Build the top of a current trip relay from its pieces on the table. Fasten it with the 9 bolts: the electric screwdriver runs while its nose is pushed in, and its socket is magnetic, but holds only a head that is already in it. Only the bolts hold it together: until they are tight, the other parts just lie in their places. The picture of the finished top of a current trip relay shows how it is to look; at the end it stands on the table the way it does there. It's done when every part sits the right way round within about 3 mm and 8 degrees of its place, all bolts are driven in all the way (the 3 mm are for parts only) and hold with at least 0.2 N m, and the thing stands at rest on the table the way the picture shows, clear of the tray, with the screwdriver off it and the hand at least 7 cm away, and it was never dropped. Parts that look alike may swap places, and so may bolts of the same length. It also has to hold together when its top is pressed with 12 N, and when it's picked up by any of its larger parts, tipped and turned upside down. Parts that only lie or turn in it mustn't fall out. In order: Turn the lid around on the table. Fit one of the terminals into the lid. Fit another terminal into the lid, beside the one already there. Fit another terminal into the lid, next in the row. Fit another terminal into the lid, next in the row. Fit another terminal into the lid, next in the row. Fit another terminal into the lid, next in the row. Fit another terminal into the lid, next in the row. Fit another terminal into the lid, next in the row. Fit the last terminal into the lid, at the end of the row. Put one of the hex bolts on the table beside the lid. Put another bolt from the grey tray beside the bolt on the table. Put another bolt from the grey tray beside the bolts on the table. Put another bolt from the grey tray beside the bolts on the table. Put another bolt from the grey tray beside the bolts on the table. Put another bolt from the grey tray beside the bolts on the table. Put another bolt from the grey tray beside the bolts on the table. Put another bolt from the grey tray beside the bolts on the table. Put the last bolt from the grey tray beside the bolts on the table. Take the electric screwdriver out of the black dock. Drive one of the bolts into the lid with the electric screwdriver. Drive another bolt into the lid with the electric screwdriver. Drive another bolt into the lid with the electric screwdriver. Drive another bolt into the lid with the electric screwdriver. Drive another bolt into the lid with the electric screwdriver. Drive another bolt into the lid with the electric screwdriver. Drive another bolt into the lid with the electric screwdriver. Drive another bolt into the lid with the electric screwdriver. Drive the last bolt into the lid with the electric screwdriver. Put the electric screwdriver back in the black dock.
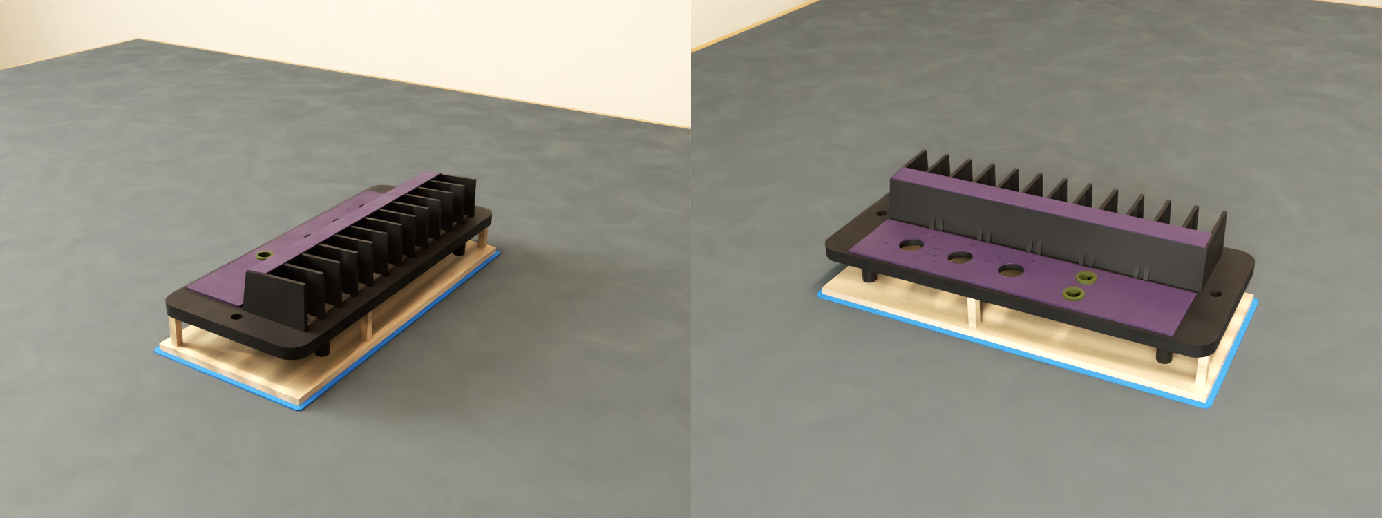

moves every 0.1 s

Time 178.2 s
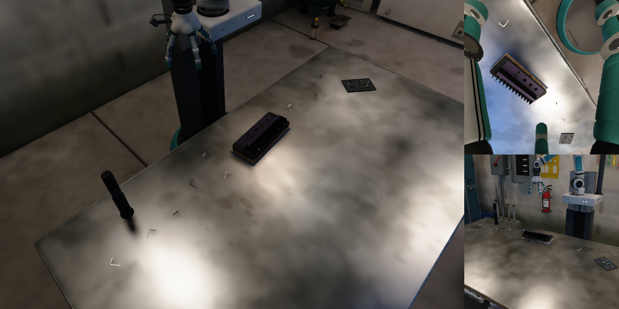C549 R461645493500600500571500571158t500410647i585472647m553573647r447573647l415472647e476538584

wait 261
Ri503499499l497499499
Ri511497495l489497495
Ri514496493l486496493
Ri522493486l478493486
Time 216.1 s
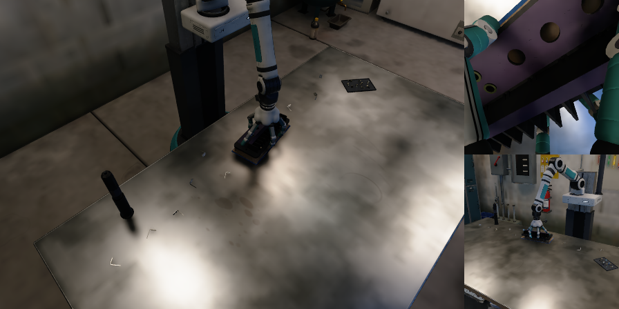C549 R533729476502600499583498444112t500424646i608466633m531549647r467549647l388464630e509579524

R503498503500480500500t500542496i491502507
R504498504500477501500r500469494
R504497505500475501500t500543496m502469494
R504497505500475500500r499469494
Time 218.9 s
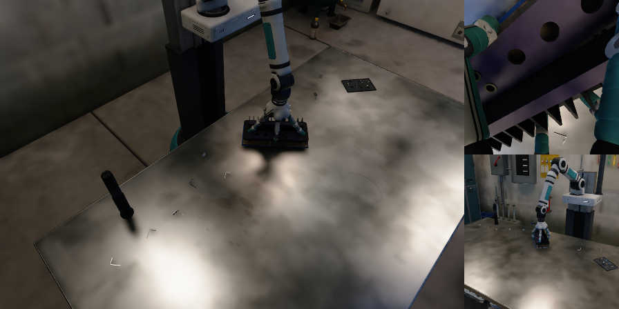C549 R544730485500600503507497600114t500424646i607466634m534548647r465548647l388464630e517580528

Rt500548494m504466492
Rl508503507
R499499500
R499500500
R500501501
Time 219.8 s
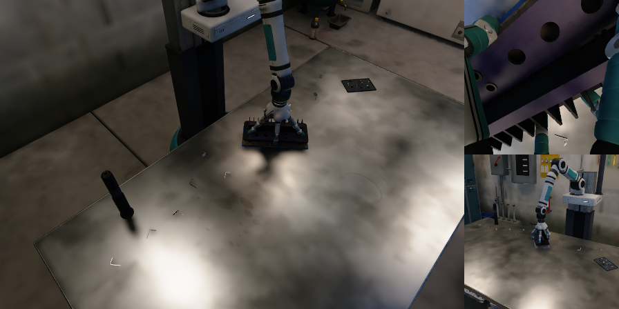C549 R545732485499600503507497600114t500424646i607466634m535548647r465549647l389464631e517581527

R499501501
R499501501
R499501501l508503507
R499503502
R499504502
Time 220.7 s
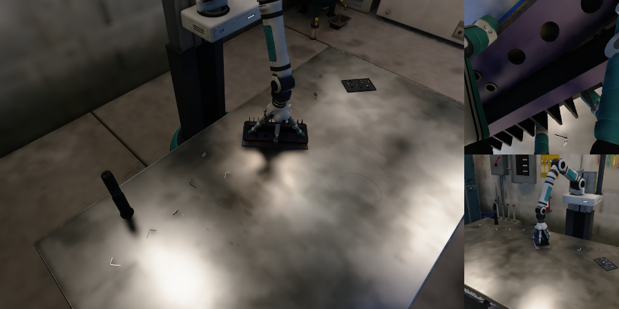C549 R545732485499600504507496600114t500424646i607465634m535548647r465549647l389464631e517582527

hold
hold
R499498501499500499500l506502505
R499497502
Rt500539498i494502505m500472495r501472495l504501504
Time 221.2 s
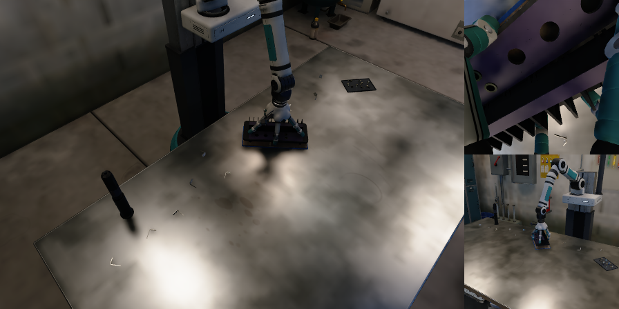C549 R544732485499600504507496600114t500424646i607466635m535548647r465548647l389464631e517581527

Rt500515501i498500501m500489499r500489499l502500502
R499498500499500499500t500499500i501500500m501500500r499500500l501500500
Rm501501500r499501500l499500499
hold
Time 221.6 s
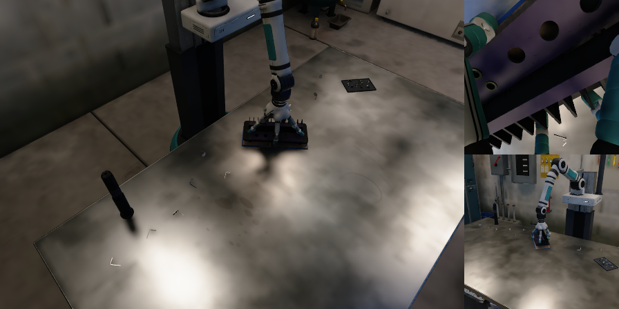C549 R544731485500600503507497600118t500421645i607465634m536550647r464550647l391465632e517581528

Rt500501500i499500501m501500500r499500500l496499497
Rt500499500i498501502m502501500r498502500l498499499
Rt500497500i501500499m506506500r494506500
Rt500497500i503499497m510512499r490512499l499500499
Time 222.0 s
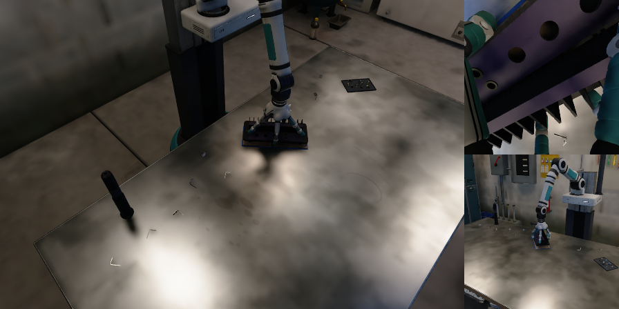C549 R544731485500600503507497600123t500420645i607466635m537552647r462552647l388464630e517581528

Rt500496501i502499498m510513500r491512500l499500499
Rt500495501m508511500r493511500
Rt500494501i508497492m506509500r494509500l498499497
Rt500493501m505508500r494508500
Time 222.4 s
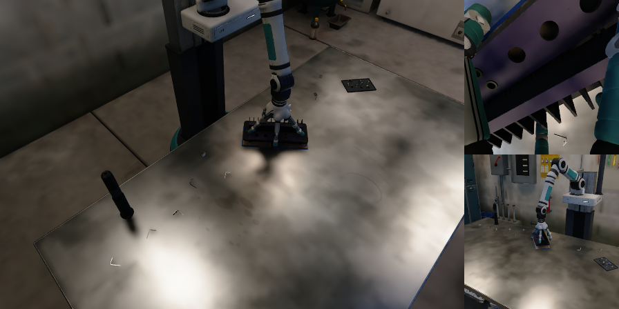C549 R544731485500600503507497600153t500413646i608465633m549567647r451567647l390464631e517581528

Rt500496501i509497492m504507500r495507500l497499497
Rt500498500i503499497m503504500r497504500
Ri503499497
Ri499500500
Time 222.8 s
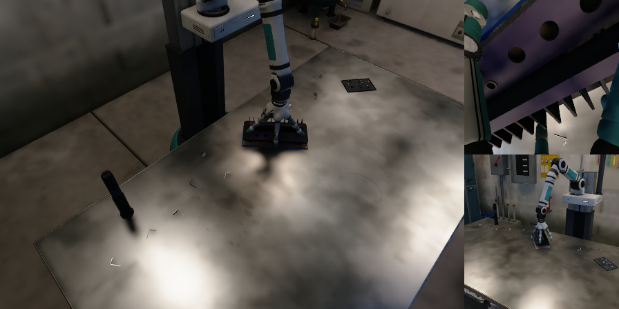C549 R544731485500600503507497600158t500410647i613463629m553573647r447573647l389464631e517581528

R499497500i500499500
R499494500i500499500
R499489500i501500500
R499486499
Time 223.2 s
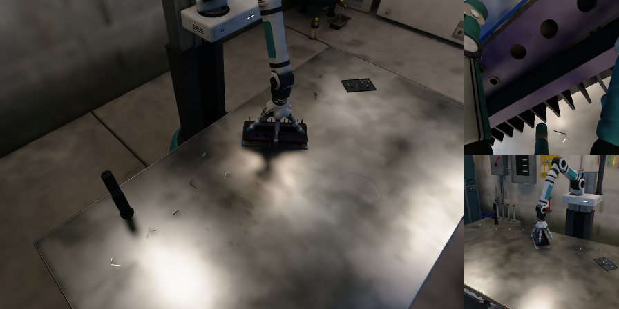C549 R544728485500600503507497600158t500410646i613463629m553573647r447573647l388464630e517579528

R500481499
R500477500
R500471501
R500470502
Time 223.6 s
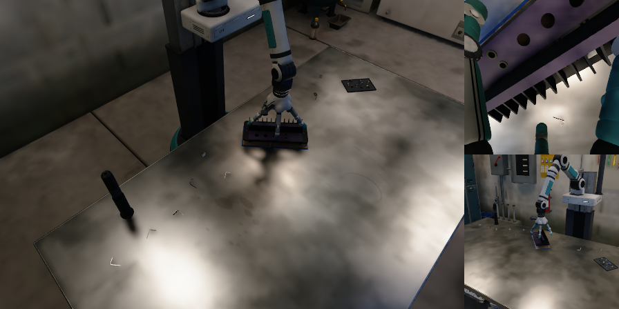C549 R545718485500600503507497600158t500410646i612464630m553573647r447573647l388464630e514573532

R499473502
R498478501
R498486500
hold
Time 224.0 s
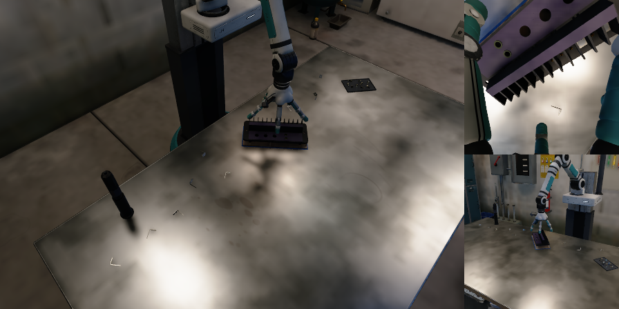C549 R544710485500600503507497600158t500410646i612464630m553573647r447573647l388464630e512567536

hold
hold
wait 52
R500499501t500502500m499498500r501498500l499499499
R501499503500499500500t500505500m497496500r503496500
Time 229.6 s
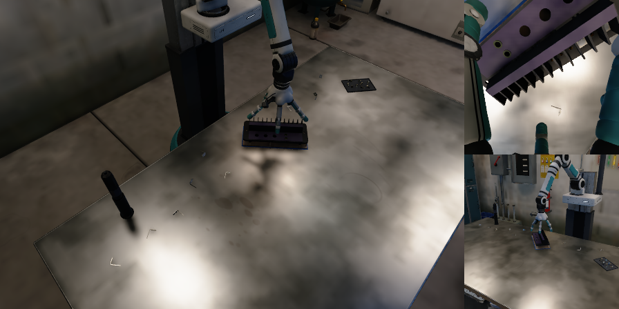C549 R545711485500600503507497600158t500411647i612464630m552572647r448572647l388464630e512567536

R503499505500498500500t500508502i500500499m496494502r504494502l500500499
R506499509500496500500t500521504i498501502m489485504r511485504l502501502
R509499512500495500500t500525504i495502504m487482504r513482504l506502505
R511500514500494500500t500532502i494502505m482476503r517476503l506502505
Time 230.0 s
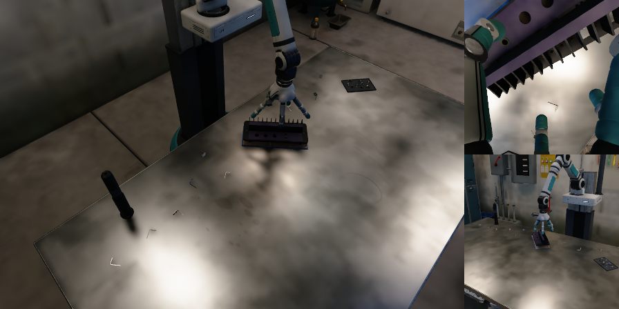C549 R548711489499600503501497600121t500434651i607465634m541556651r459556651l391465633e513566538

R512500515500494499500t500525498i493502506m486480500r514480500l506502505
R512500517500494499500t500519496i494502505m489484498r511484498l506502505
R511500518500493500500t500512495i494502505m492489496r508489496l506502504
R511500518499493500500t500486498i509497492m505508496r495508496l492497493
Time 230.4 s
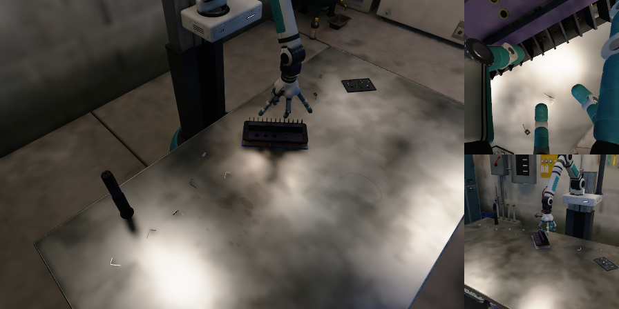C549 R553711496499600503491497600074t500458647i600468640m527537649r473537649l398467638e516565541

R512499518499494500500t500498499m499499497r501499497l492497493
R512499517500494500500t500495500m501502498r499502498l490497491
R512499516500493499500t500501499m500499499r500499499
R511499516500493499500t500494500i502499498m503504500r497504500
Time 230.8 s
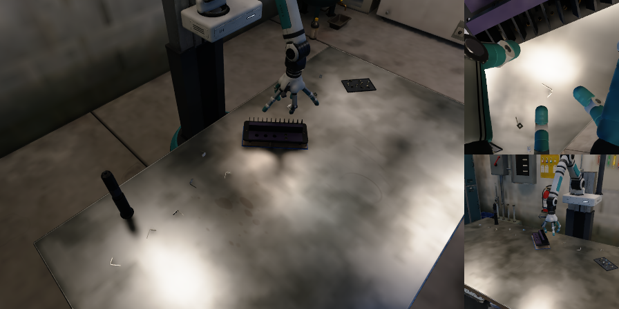C549 R558711503499600502483498598083t500451646i612464630m529540646r471540646l389464630e519564545

R510498516500493500500t500498500m501501500r499501500
R510499516500494500500l499500500
R512499517500494500500
R512499517500493499500t500505500m497496500r503496500
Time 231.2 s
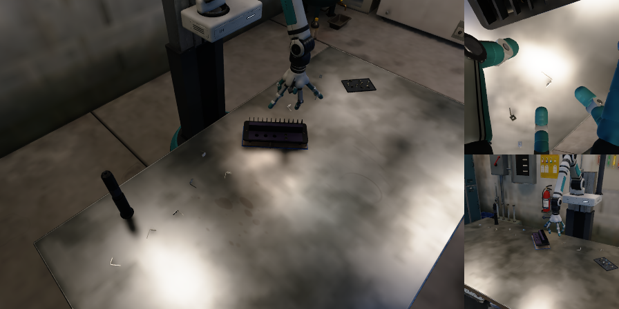C549 R563711511499600501472498596087t500448646i612464630m530541646r470541646l386463629e522563549

R511499517500493499500t500506500m496495500r504495500
R510500517500494500500t500505500m497496500r503496500
R511500517500494500500t500505499m497496499r503496499
R511500516500493500500t500507495m496494495r504494495
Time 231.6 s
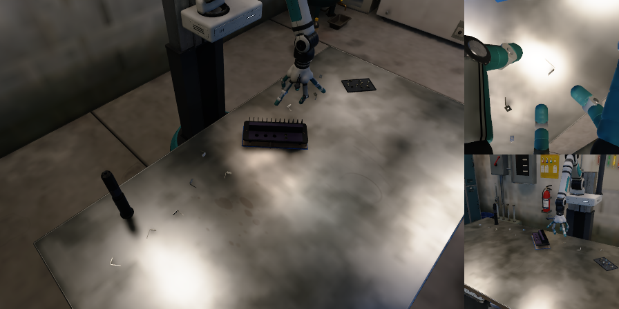C549 R568711518499600501463499593074t500455646i612464630m527536646r473537646l387464629e525563552

R511500516500493499500r506492491
R510502515500494499500t500507493m496494493r507491489
R509505515500494500500t500508491m496495493r503496494
R508509513500493500500t500510491m495494491r503496494
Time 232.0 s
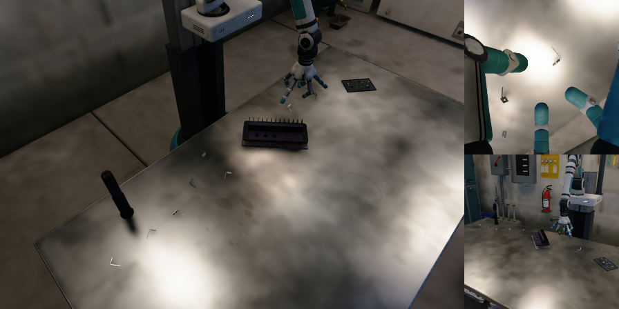C549 R572712524499600501455499589055t500463638i612464630m522530639r480527636l387464629e528564555

R508512512500493500500t500510494m495493494r503496497
R507514510500494499500m494492496r505493497
R507515510500494499500t500504500m494491499r506492499
R507515510500493499500t500503500m493491500r507491500
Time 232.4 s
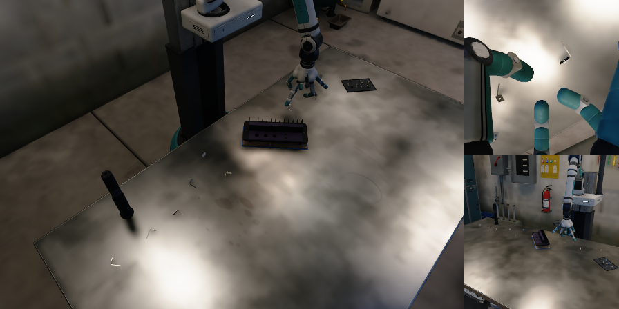C549 R576719529500600501446499584035t500473633i612464630m515520633r485520633l387464629e533568556

R507515510500493500500t500504500m496494500r506491500
R507513509500494500500t500504500m497496500r503496500
R506510508500495500500t500505500m497497500r503496500
R504507506500496499500t500505500m498497500r501498500
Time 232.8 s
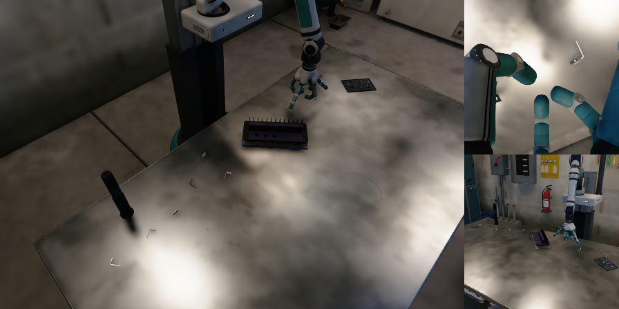C549 R579724533499600501439499579023t500478633i612464630m511515633r489515633l387464629e538572557

R502504505500497499500t500505500
R500502502t500500499m499499499r501499499
Rt500502498i499500501m498497498r502498498l501500501
Rt500502500i501500499m500500499r500500499l500499500
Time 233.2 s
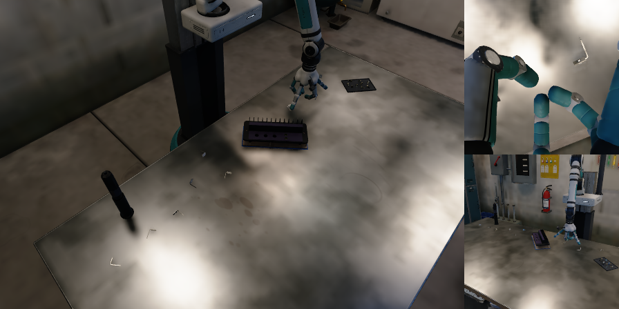C549 R580726534500600501437499578016t500481632i612463630m509512632r491512632l387464630e539573557

hold
Rt500502501m501501501r499501501l500500499
hold
Rl499500499
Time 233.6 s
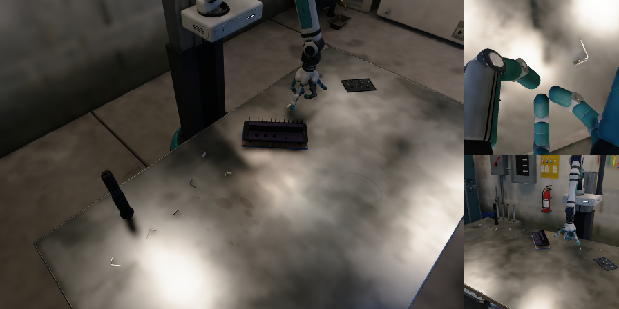C549 R580726534500600501437499578016t500484633i613463629m509513633r490513633l390464631e539573557

Rl496499496
Rl496499496
hold
hold
Rl496499496
Rl496499496
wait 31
R495501500500501500500
R490504500500502500500
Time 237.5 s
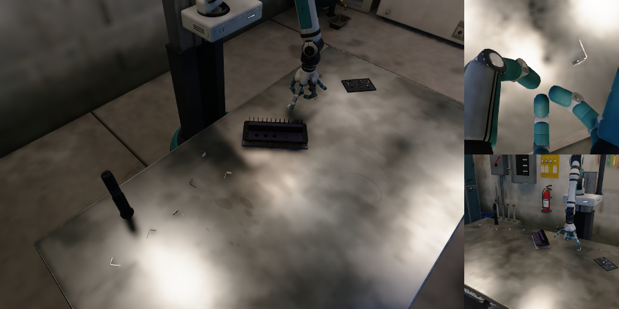C549 R579726534500600501438499578016t500484632i613463629m510513633r490513633l389464631e539573557

R481511499500504500500
R473517499500506500500
R472521499500507500500
R475522499499506500500
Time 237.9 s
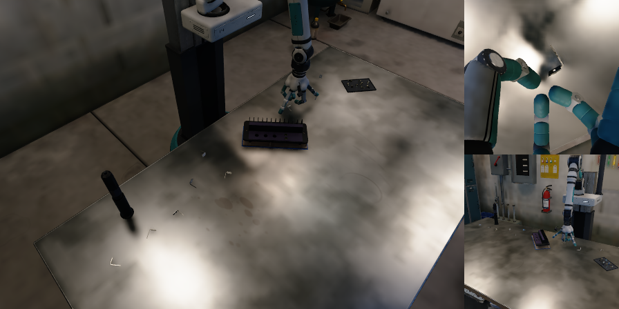C549 R569734533500600501445499583016t500484632i613463629m510513633r490513633l389464631e539576553

R482520499499504500500
R488516500
R494510500500501500500
R497505500
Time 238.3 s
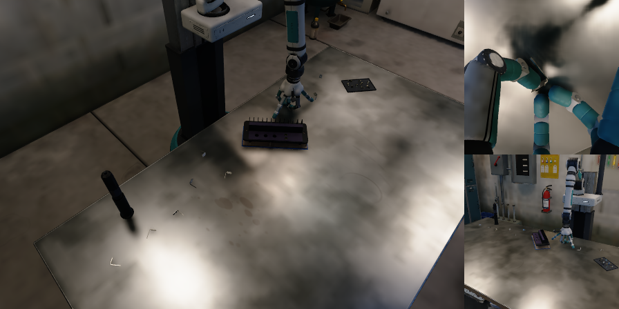C549 R565740533499600500447500585016t500484632i613463629m510513633r490513633l389464631e540580550

hold
R499500500
Rt500501500m499499500r501499500l498499498
Rt500504500m497496500r503496500
Rt500505500
Rt500505500m497496500r503496500
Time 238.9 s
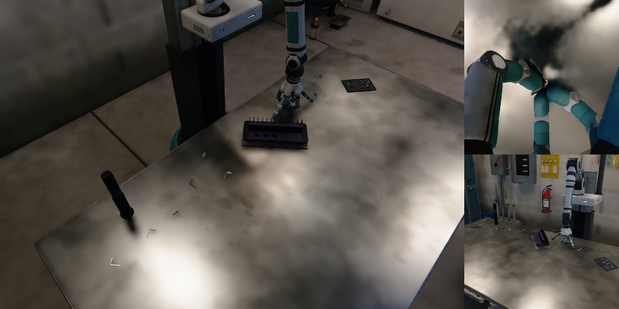C549 R565741533499600500447500585010t500487633i613463629m508510633r492511633l389464631e540581550

Rt500505500m497495499r503496499
Rt500505500m496495499r504496499
Rt500505500m496495500r504495500
Rt500501500m495495501r504495501
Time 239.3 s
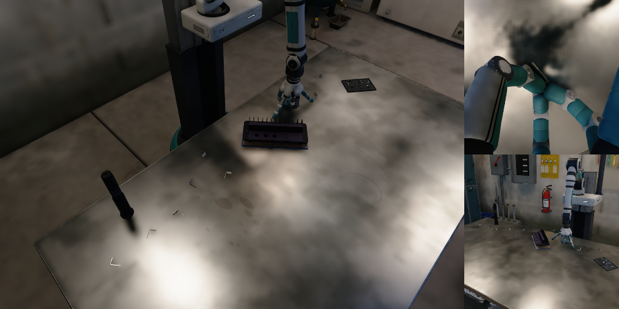C549 R565741533499600500447500585002t500492633i613463629m506506634r494507634l389464631e540581550

Rt500501498i499500501m498499497r502499497
Rt500504496i495501504m497498495r503498495l501500501
Ri494502505r503498494l505502504
Rt500505497i494502505m496497496r504496496l508502506
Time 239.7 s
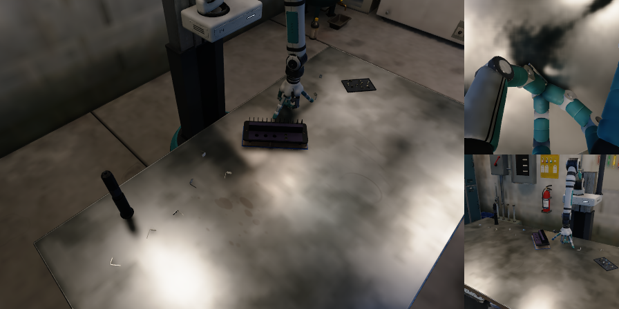C549 R565741533499600500447500585000t500492632i611464631m505506633r495507633l389464631e540581550

Ri494502505r502496497l507502506
R499498500i494502505l506502505
R499497500i494502505m498496497l506502504
R499495500i494502504
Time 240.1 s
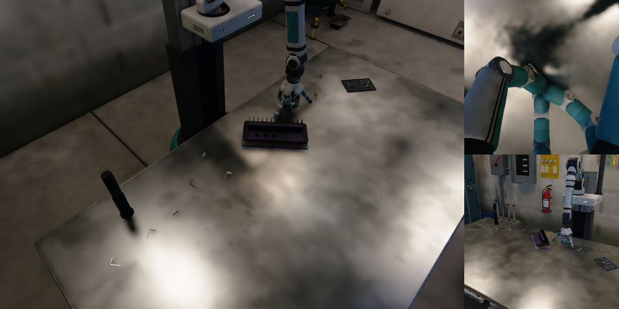C549 R565741533499600500447500585000t500493632i604466637m505506633r495507633l396466637e540580550

R499493500i494502504l503501502
R499491500i493502504l506502504
R499489500i493502504l507502504
R499491500i493502504m498496498l505502503
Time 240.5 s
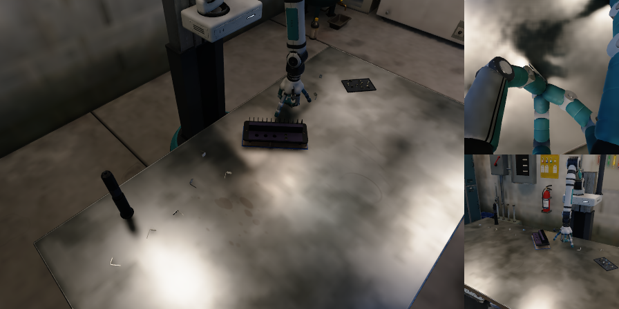C549 R565738533499600500447500585000t500493632i597469641m505506633r495507633l402468641e539578551

Ri494502503l503501501
Rl503501501
Ri497501501m499497498r503496497
Rl504501502
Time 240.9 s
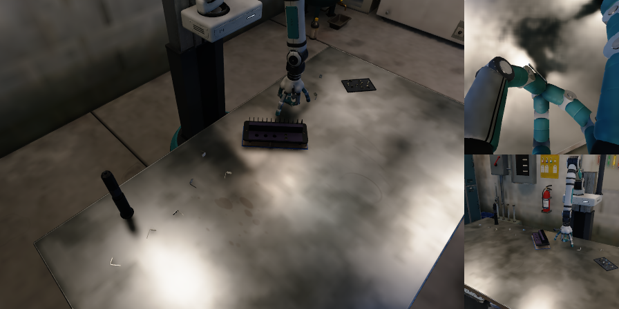C549 R565736533499600500447500585000t500493632i590471645m505506633r495507633l408470644e538577551

hold
Rm499496497
hold
hold
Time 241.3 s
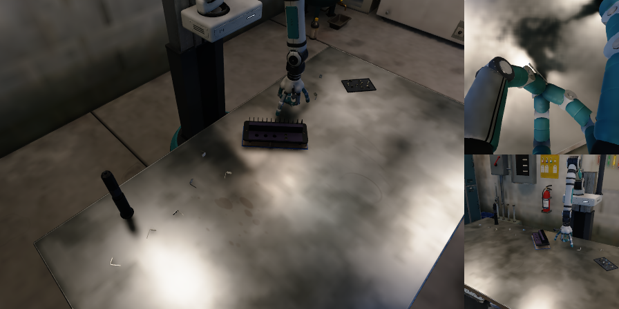C549 R565736533499600500447500585000t500493632i589471645m505505633r495507633l411471645e538577551

Rm499497498
R499498500500502499500i501500500r502497497l499500500
R499496498500507499500i503499499m500498499l498500499
R499494497500514500500t500503498i504499498r501497497l496499498
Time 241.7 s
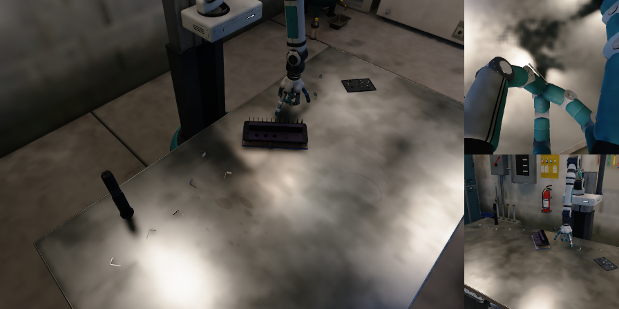C549 R565736532500600500451500587000t500493632i590471645m505505633r495507633l410471645e538577551

R499490495500523501500i505498497l495498497
R498487493500531500500i505498497l494498497
R497484492500537500500i505498497r501498498l495498497
R497482492501540500500i505499498l496499497
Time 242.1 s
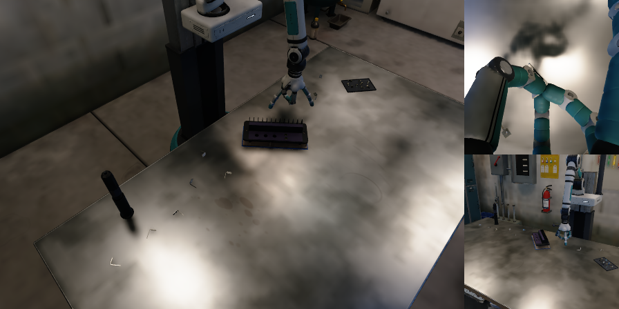C549 R565730529500600500499500600000t500493632i596468641m505506633r495507633l404469642e535573551

R498481493501541501500i504499498l497499498
R498481492500541501500l497499498
R498481491500541501500i502499499m500499499l497499498
R498481490500541501500
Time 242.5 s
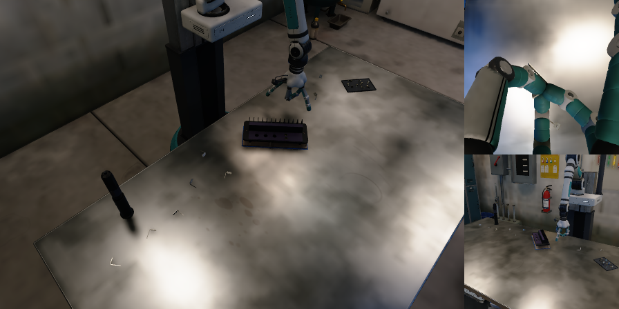C549 R565723526499600501550500587000t500493632i600468640m505506633r495507633l401468640e531568552

R499482489500542501500i501500499
R499485488500542501500t500502498i502499498
R499489485500541501500l499500500
R499493482500541501500i501500499
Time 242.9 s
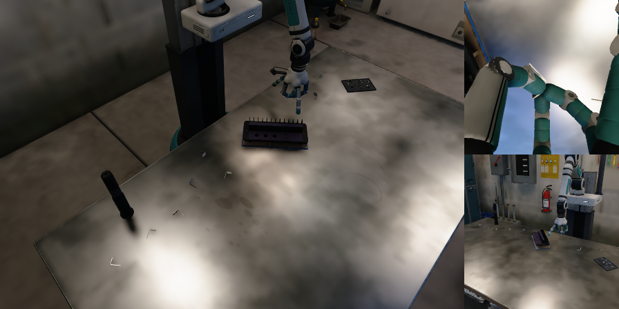C549 R565717521498600502591501542000t500493632i602467638m505506633r495507633l399467639e527565551

R498498480500541501500l499500500
R498500480500541501500
R498499479500541501500
R499498479500541501500
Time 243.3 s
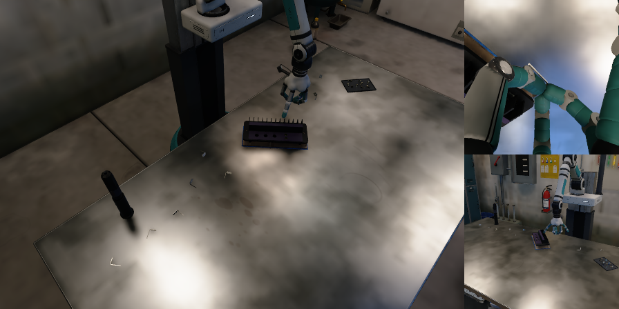C549 R565716511498600503597503475000t500493632i601467638m505506633r495507633l398467638e526567547

R498499479500541501500
R498500480500541501500
R498500480500541501500l500500499
R498500481500541501500
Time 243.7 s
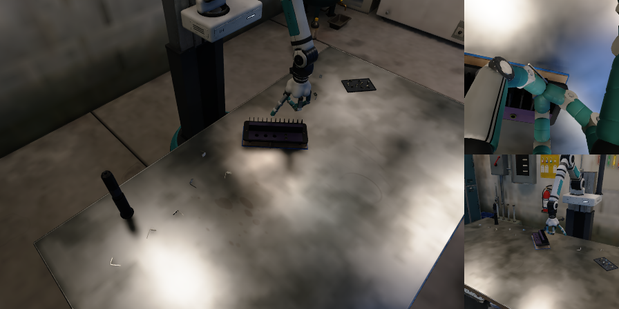C549 R565717502498600505565505424000t500493632i601467638m505506633r496507633l399467639e525570543

R498499480500541502500
R498499480500541502500r501497497l499500500
R498499479500541502500
R498499479500541502500
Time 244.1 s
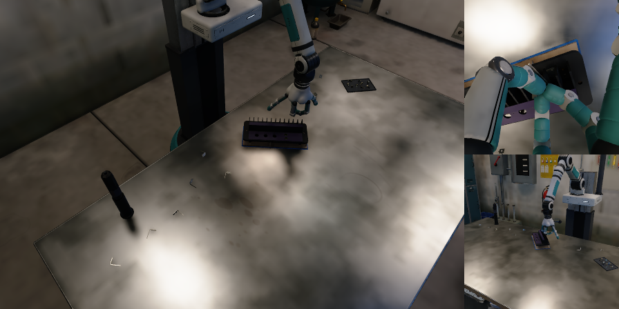C549 R564717495498600506517506402000t500493632i601467638m505506632r495507633l397467638e524574539

R498499480500541502500r502497497
R498500481500541502500
R498499481500541502500
R498499481500541502500r501498498
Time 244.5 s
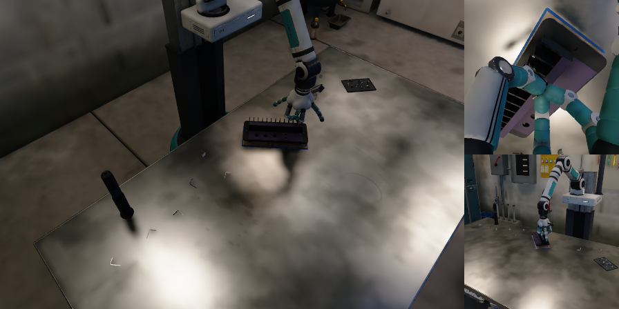C549 R564717485499600507451506413000t500493632i601467638m505506632r495507633l398467638e523577534

R498499480500541502500
R498500480500541502500
R499502481500541502500
R498503481500541502500
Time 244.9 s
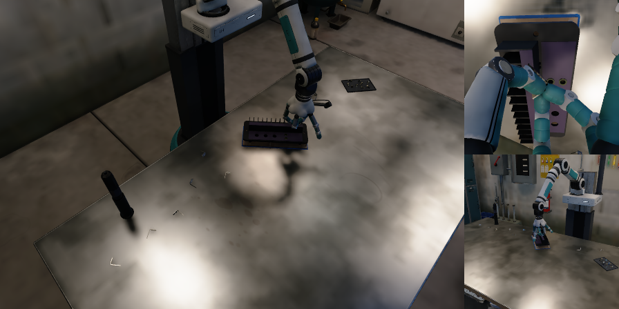C549 R564717477500600508410503457000t500493632i601467638m505506632r495507633l398467638e522581530

R497506481501541503500
R497507482501539503500
R498508484500536502500m499499500
R499506487500530502500
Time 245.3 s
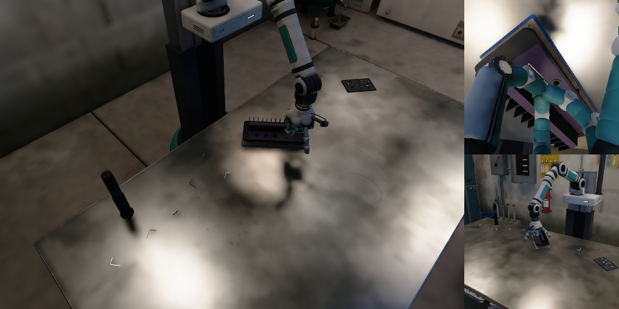C549 R564720470500600509400500505000t500493632i601467638m505506632r495507633l398467638e522588526

R499503492500522501500r502497498
R499502496500513501500r501497498
R499500498500506500500
hold
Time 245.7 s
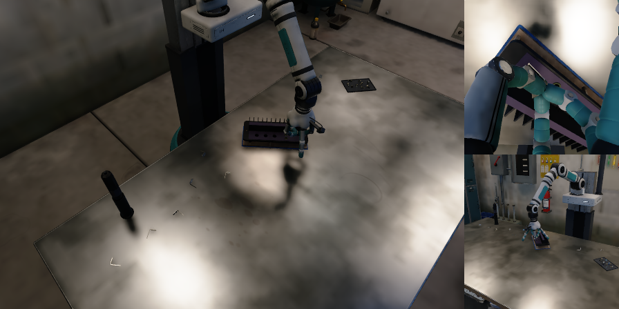C549 R564722467501600509404498528000t500493632i601467638m505506633r495507633l398467638e522590525

hold
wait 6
Rr502497498
hold
hold
